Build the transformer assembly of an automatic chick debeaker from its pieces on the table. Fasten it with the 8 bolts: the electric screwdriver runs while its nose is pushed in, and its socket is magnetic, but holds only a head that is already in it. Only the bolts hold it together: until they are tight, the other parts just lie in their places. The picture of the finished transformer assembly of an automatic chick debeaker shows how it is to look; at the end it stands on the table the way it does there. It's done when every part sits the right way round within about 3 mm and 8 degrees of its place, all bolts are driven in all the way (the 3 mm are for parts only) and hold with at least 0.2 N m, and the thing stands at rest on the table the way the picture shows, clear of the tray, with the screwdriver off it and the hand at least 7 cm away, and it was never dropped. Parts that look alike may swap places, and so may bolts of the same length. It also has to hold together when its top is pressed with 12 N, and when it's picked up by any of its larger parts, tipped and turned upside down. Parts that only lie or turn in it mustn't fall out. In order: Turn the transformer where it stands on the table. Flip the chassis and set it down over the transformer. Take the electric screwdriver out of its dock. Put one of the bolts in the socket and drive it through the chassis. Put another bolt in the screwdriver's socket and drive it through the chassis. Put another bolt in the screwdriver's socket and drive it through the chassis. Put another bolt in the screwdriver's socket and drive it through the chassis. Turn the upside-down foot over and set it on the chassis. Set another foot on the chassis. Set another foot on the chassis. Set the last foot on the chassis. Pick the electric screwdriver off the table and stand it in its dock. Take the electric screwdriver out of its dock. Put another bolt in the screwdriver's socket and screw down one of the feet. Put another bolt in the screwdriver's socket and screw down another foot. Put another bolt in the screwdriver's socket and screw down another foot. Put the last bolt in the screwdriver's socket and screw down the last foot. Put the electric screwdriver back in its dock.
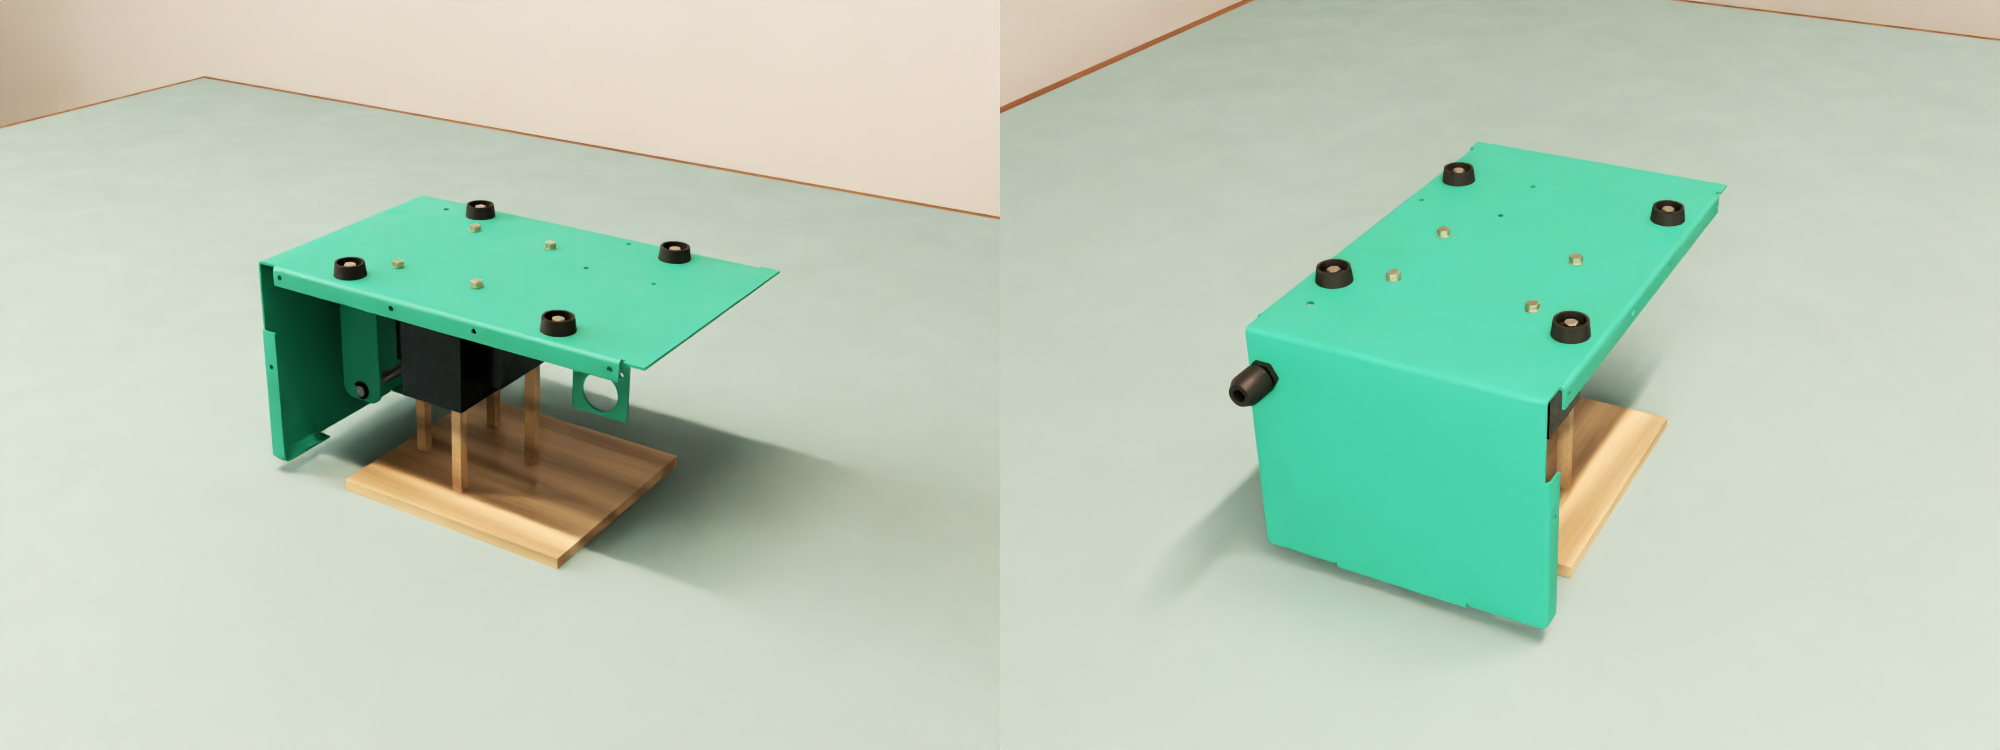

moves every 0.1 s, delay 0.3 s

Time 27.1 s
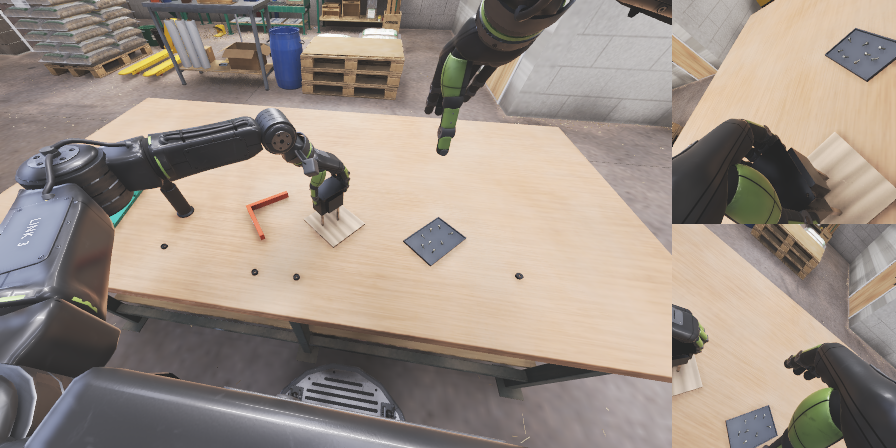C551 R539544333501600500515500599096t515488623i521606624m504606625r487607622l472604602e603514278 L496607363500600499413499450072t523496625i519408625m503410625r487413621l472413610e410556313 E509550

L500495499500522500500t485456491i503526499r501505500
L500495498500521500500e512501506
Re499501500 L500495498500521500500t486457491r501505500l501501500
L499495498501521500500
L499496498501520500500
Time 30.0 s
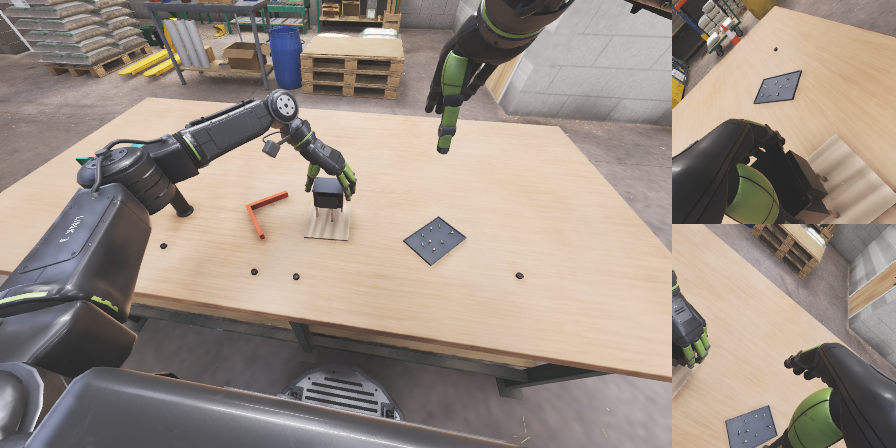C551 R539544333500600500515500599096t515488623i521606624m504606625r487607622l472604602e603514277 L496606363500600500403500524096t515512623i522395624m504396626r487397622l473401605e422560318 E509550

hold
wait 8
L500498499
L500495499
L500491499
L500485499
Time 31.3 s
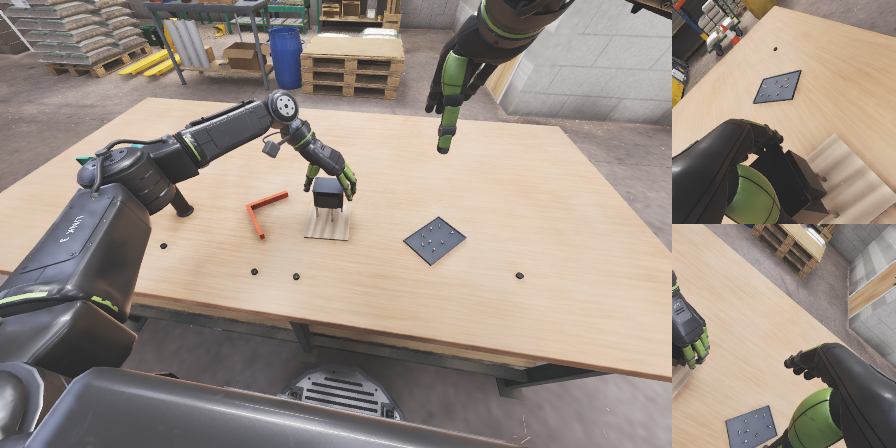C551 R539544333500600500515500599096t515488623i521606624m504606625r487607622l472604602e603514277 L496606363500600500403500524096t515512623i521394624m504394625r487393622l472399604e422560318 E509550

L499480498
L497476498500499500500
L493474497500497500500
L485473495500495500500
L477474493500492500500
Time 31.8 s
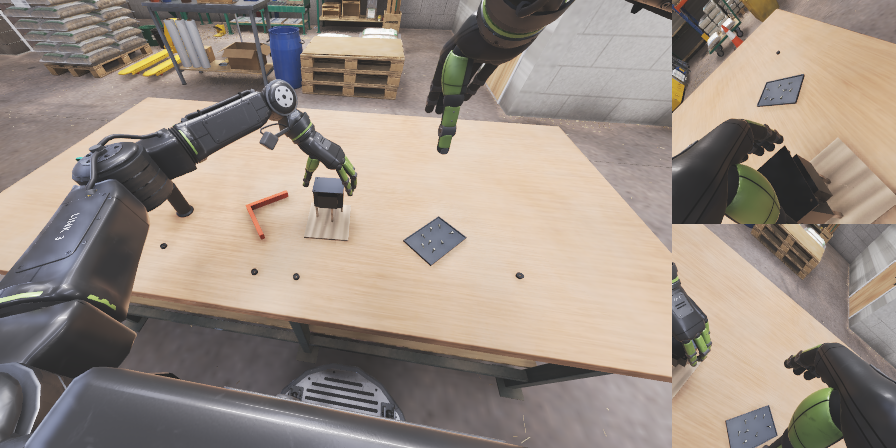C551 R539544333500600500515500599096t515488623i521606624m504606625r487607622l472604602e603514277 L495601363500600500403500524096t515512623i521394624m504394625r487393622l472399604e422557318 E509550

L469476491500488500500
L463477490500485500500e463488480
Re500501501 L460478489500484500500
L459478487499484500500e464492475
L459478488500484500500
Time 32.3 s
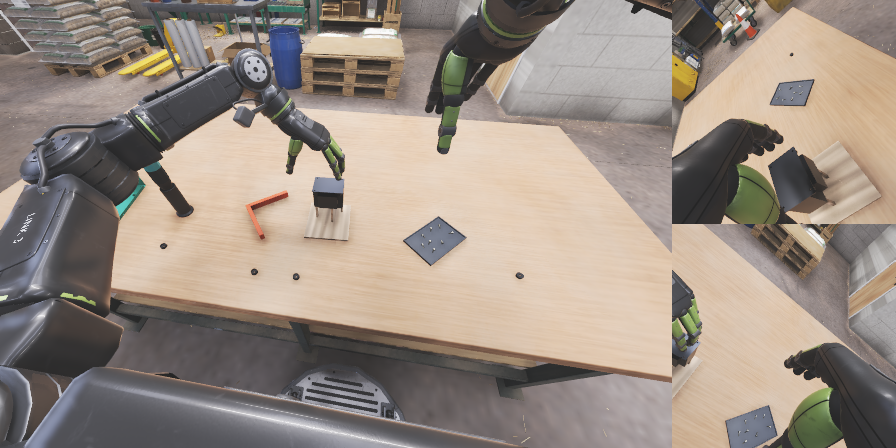C551 R539544333500600500515500599096t515488623i521606624m504606625r487607622l472604602e603514277 L486587360500600500401500511096t515512623i521394624m504394625r487393622l472399604e411552313 E509550

L458484488499484500500
L458481488500484500500
L459481487500484500500
L458482487500483500500
L458484487500483500500
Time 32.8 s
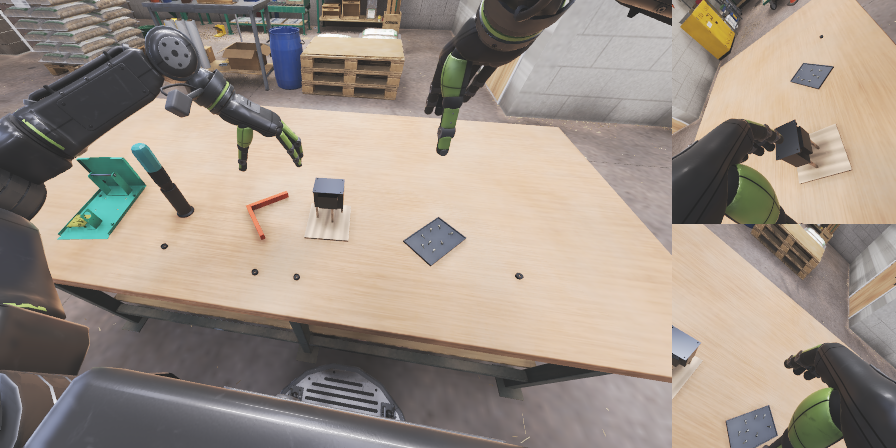C551 R539544333501600500515500599096t515488623i521606624m504606625r487607622l472604602e603514278 L463577354501600500402501480096t515512623i521394624m504394625r487393622l472399604e391548298 E509550

L458486487500484501500
L459488487499484501500
L464489488499485500500
L471490490500488500500
L479493493500492501500
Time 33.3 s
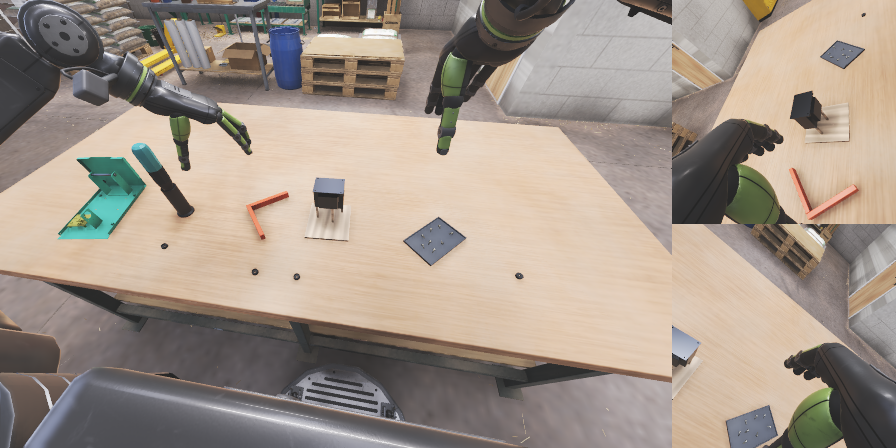C551 R539544333501600500515500599096t515488623i521606624m504606625r487607622l472604602e603514278 L440568348501600501413501451096t515512623i521394624m504394625r487393622l472399604e378548281 E509550

L488495496500495501500
L495497498500498500500
hold
hold
hold
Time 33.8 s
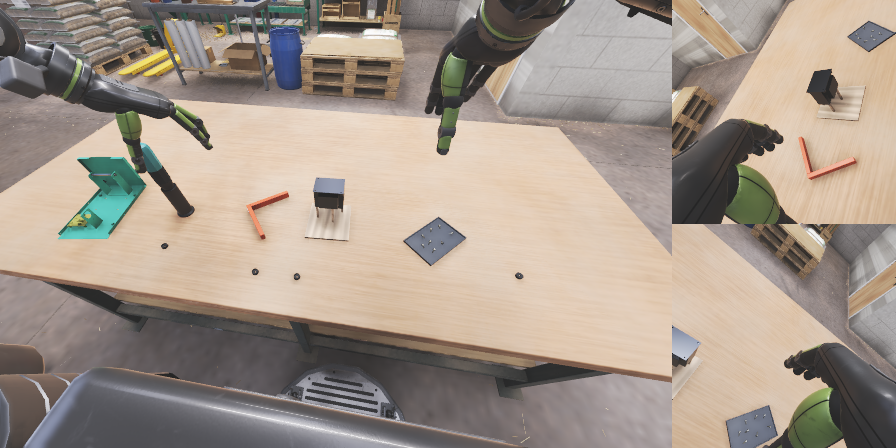C551 R539544333501600500515500599096t515488623i521606624m504606625r487607622l472604602e604515278 L425564344500600500425500434096t515512623i521394624m504394625r487393622l472399604e373548271 E509550

hold
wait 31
B498505500
B495516500
B492526500
B491526500
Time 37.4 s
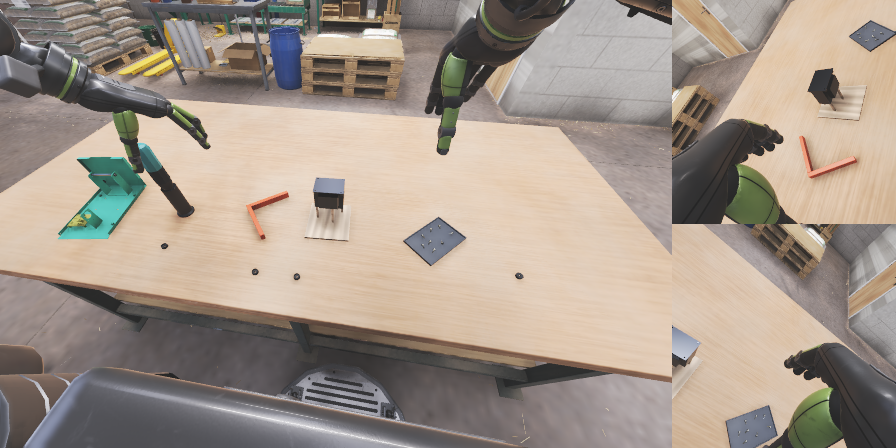C551 R539544333501600500515500599096t515488623i521606624m504606625r487607622l472604602e603515278 L425564344500600500425501434096t515512623i521394624m504394625r487393622l472399604e373548270 E509550

B494516500
B498506500
B501504500
B501508500
B500513500
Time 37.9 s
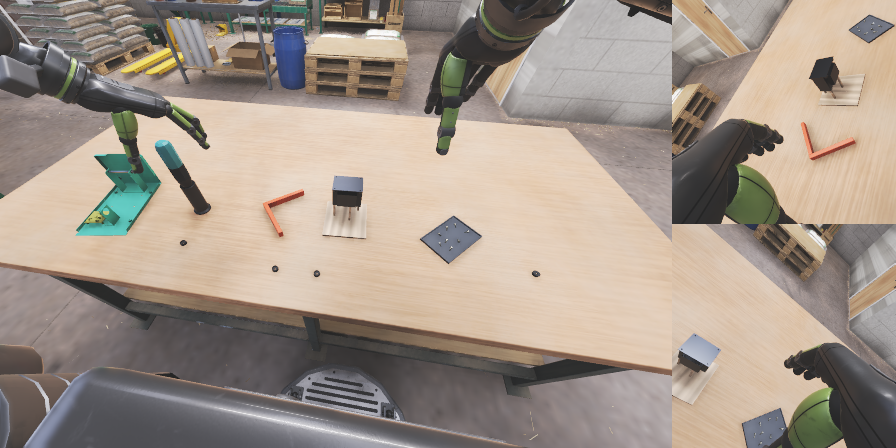C550 R539544333502600500515500599096t515488623i521606624m504606625r487607622l472604602e607514278 L425565344502600500425502434096t515512623i521394624m504394625r487393622l472399604e377548271 E509550

B500519500
B500524500
B500529500
B500532500
B500536500
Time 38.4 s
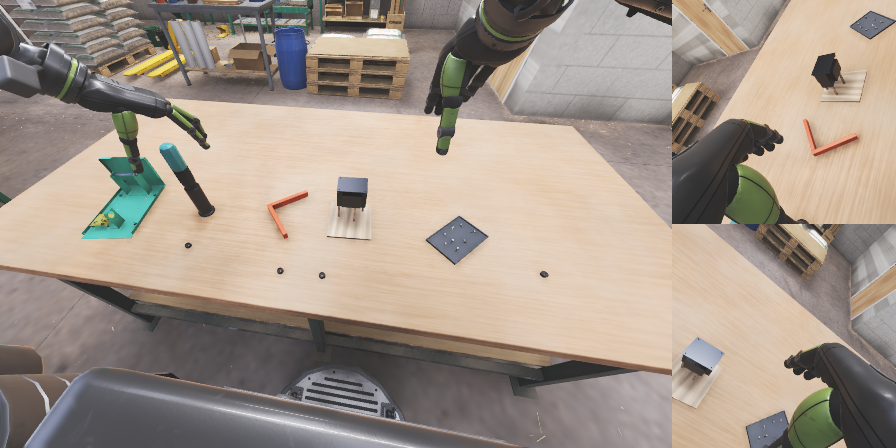C550 R539544333500600500515500599096t515488623i521606624m504606625r487607622l472604602e604515278 L424564344500600500425501434096t515512623i521394624m504394625r487393622l472399604e374548270 E509550

B500539500
B500543500
B500547500
B500550500
B500553500
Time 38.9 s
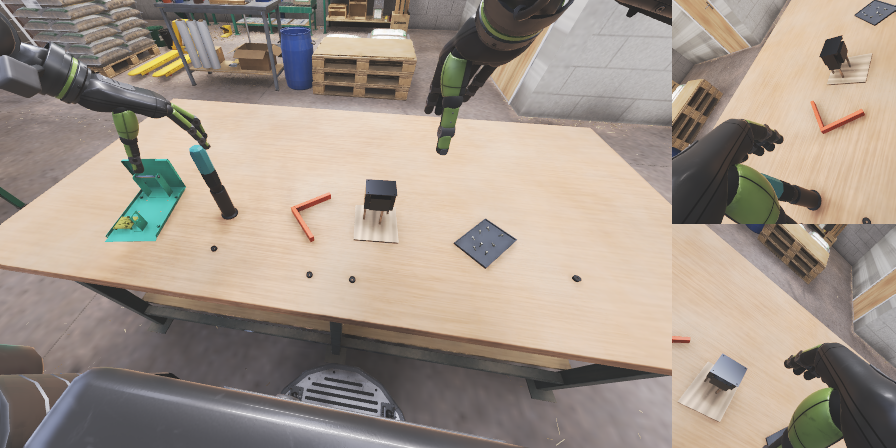C551 R539544333500600500515500599096t515488623i521606624m504606625r487607622l472604602e605515278 L424564344500600500425501434096t515512623i521394624m504394625r487393622l472399604e375548270 E509550

B500556501
B500558501
B500560500
B500562500
B500563500
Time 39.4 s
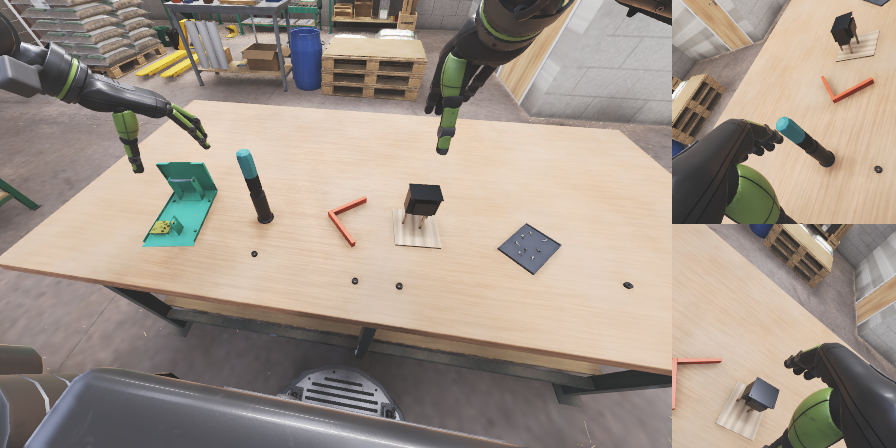C551 R539544333500600500515500599096t515488623i521606624m504606625r487607622l472604602e606515277 L424564344500600500425501434096t515512623i521394624m504394625r487393622l472399604e376548270 E509550

B500565500
B500566500
B500567500
B500567500
B500567500
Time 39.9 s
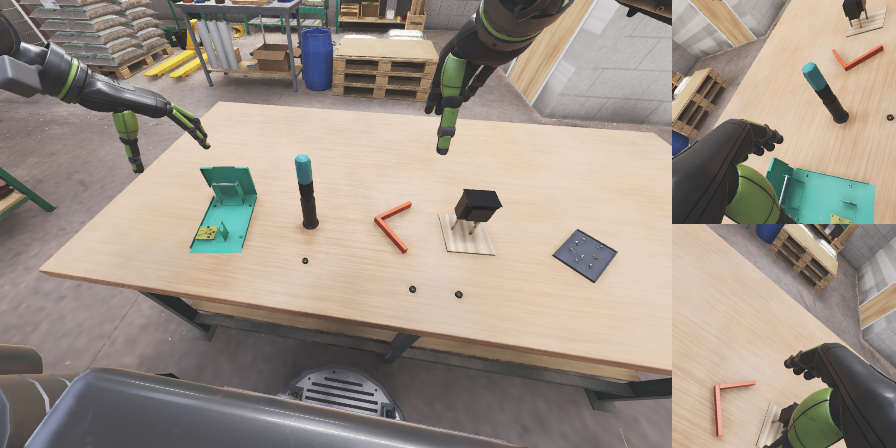C551 R539544333500600500515500599096t515488623i521606624m504606625r487607622l472604602e607515277 L424564344500600500425501434096t515512623i521394624m504394625r487393622l472399604e377548270 E509550

B500567501
B500566501
B500565500
B500564500
B500562500
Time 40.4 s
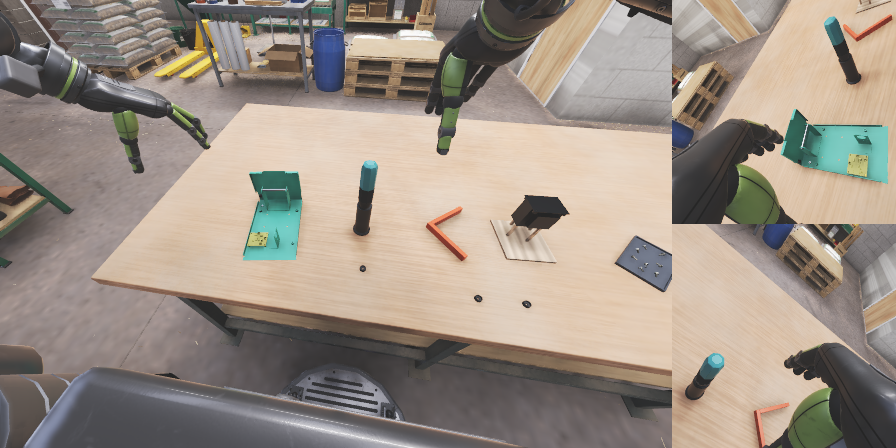C551 R539544333501600500515500599096t515488623i521606624m504606625r487607622l472604602e607515277 L425564344501600500425501434096t515512623i521394624m504394625r487393622l472399604e377548270 E509550

B500561500
B500558500
B500555500
B500552500
B500550500
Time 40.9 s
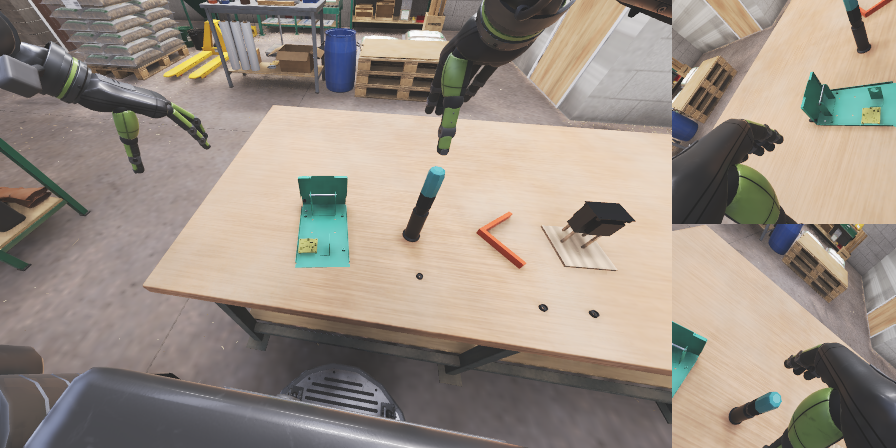C551 R539544333501600500515500599096t515488623i521606624m504606625r487607622l472604602e607515277 L425564344501600500425501434096t515512623i521394624m504394625r487393622l472399604e377548270 E509550

B500547501
B500544501
B500540500
B500536499
B500531500
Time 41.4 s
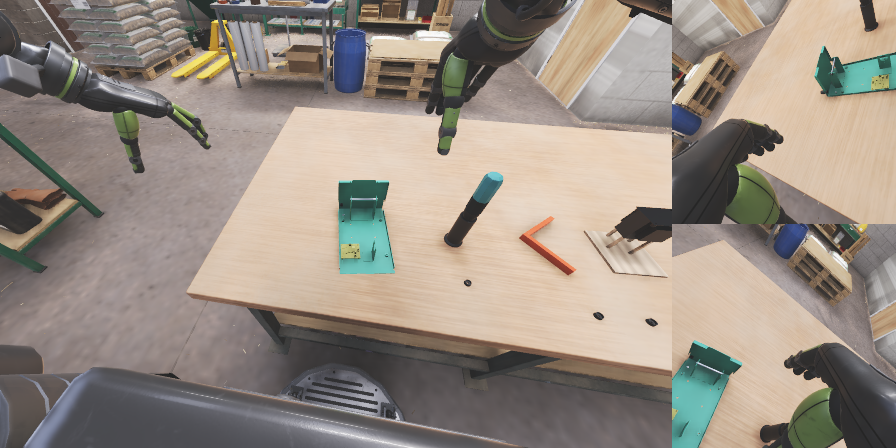C551 R539544333501600500515500599096t515488623i521606624m504606625r487607622l472604602e606515277 L425564344501600500425501434096t515512623i521394624m504394625r487393622l472399604e376548270 E509550

B500527500
B500523500
B500519500
B500514500
B500510500
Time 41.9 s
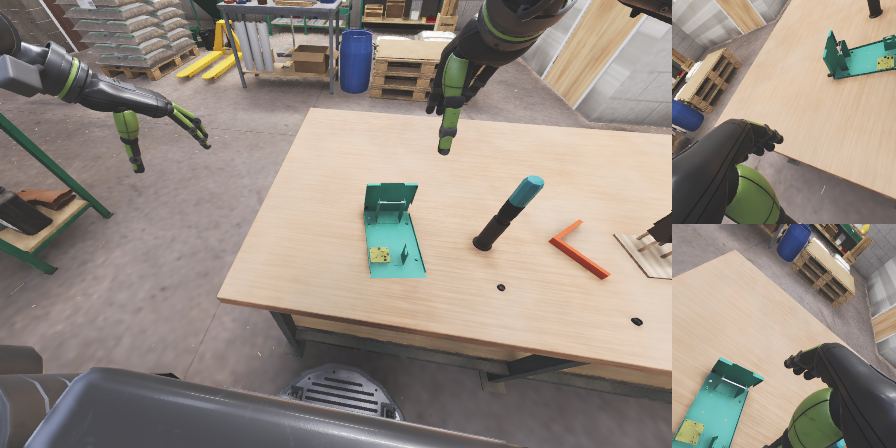C551 R539544333501600500515500599096t515488623i521606624m504606625r487607622l472604602e606515278 L425564344501600500425501434096t515512623i521394624m504394625r487393622l472399604e375548270 E509550

hold
hold
hold
hold
hold
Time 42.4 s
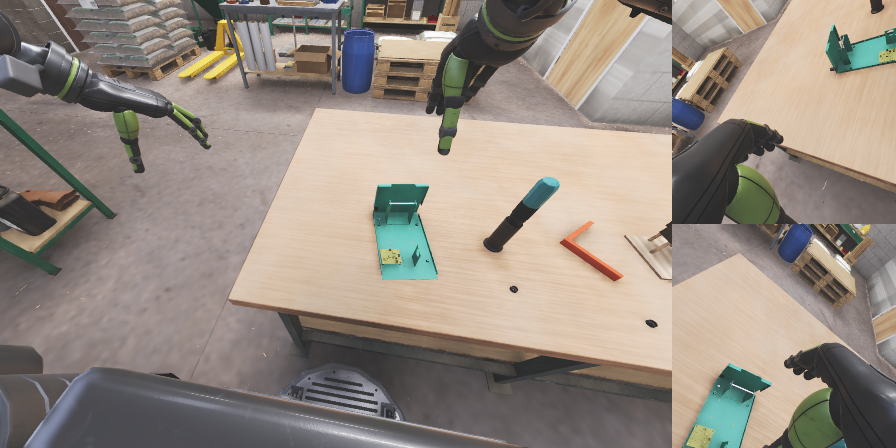C551 R539544333501600500515500599096t515488623i521606624m504606625r487607622l472604602e605515278 L425564344501600500425501434096t515512623i521394624m504394625r487393622l472399604e374548270 E509550

hold
hold
hold
hold
hold
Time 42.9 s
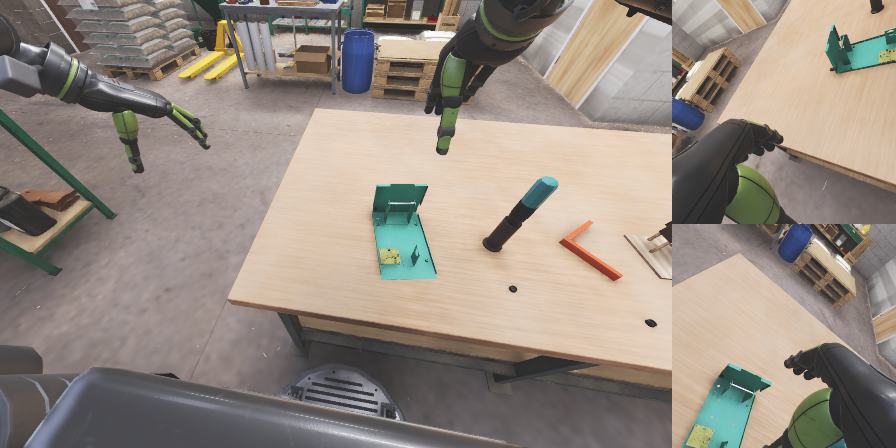C551 R539544333501600500515500599096t515488623i521606624m504606625r487607622l472604602e604515278 L425564344501600500425501434096t515512623i521394624m504394625r487393622l472399604e373548270 E509550

hold
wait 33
R499500499500500502500
R496501498499501504500
R493503498498502506500
R490504498497503509500e500501501
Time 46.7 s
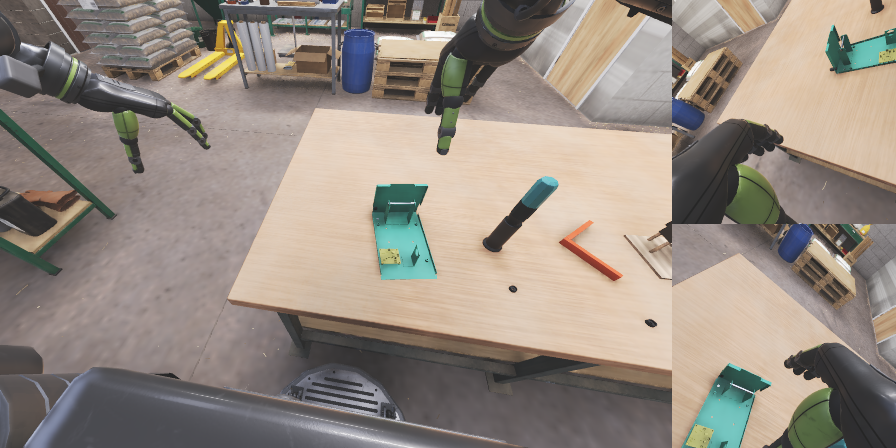C551 R539544333501600500515500599096t515488623i521606624m504606625r487607622l472604602e604515278 L425564344501600500425501434096t515512623i521394624m504394625r487393622l472399604e373548270 E509550

R487505497496503512500
R484505496496505514500e501502501
R481505496494506517500e501502501
R478505495492507519500
R477504495491509522500e501506502
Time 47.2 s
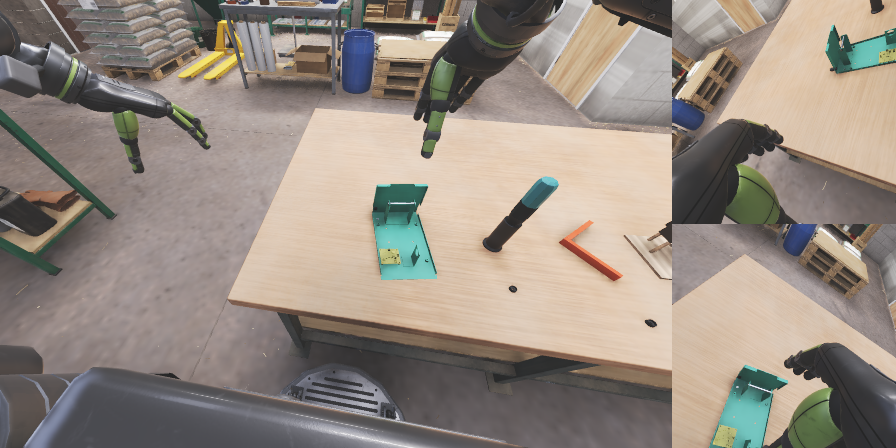C551 R533546333487599495518507598096t515488623i521606624m504606625r487607622l472604602e604516279 L425564344501600500425501434096t515512623i521394624m504394625r487393622l472399604e373548270 E509550

R474503494489510524500e501505501
R473500494486512525500e501505502
R472497494483514527500e501507504
R472495495481516529500e502508504
R473492497479518530500e502509503
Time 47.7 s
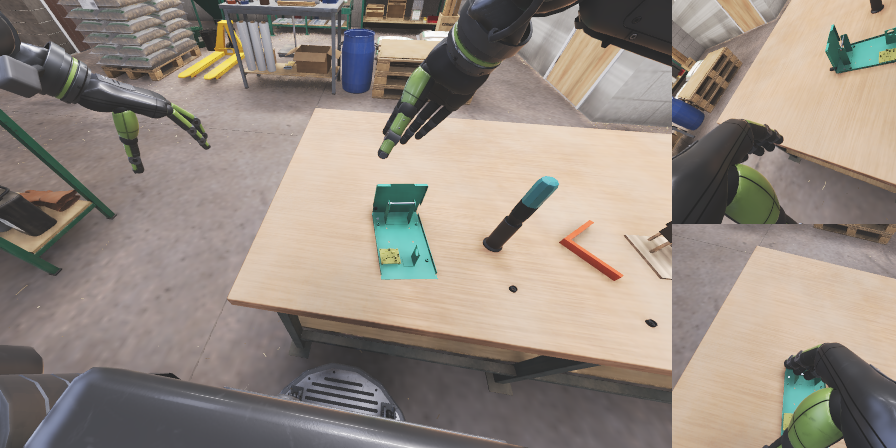C551 R519549330450585486526531592096t515488623i521606624m504606625r487607622l472604602e604518280 L425564344501600500425501434096t515512623i521394624m504394625r487393622l472399604e373548270 E509550

R474489498475519531500e502509503
R476485501471520532500
R480482505468522532500e502510504
R484481510465523533500
R488481514462524533500e502510503
